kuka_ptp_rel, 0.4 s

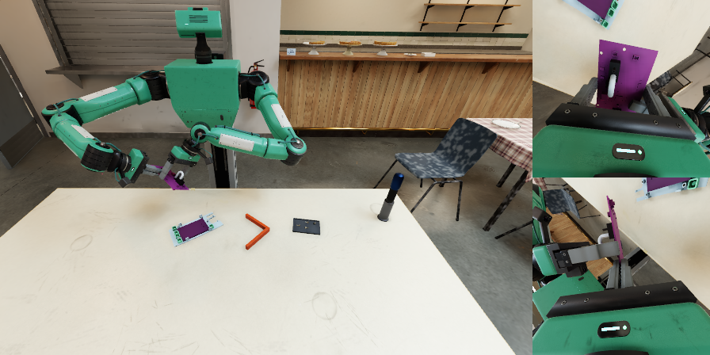R joints 81 42 -88 91 -45 84 12, 525 -119 1005, -55 56 -62, 27 -58 -77, 2. L joints 61 24 -70 116 54 -70 -40, 518 -77 981, 29 -58 -76, 73 -38 57, 85. Torso joints 652. Base. Camera 1297 273 1510, -83 2 -56, 1 100 1

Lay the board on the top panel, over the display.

R: PTP_REL {A1 0.10, A2 0.09, A3 0.05, A4 0.06, A5 -0.18, A6 0.05, A7 -0.16}
R: GRIP(22.0)
L: PTP_REL {A1 -0.01, A2 -0.08, A3 -0.03, A4 -0.06, A5 -0.06, A6 0.01, A7 0.03}
L: GRIP(74.8)
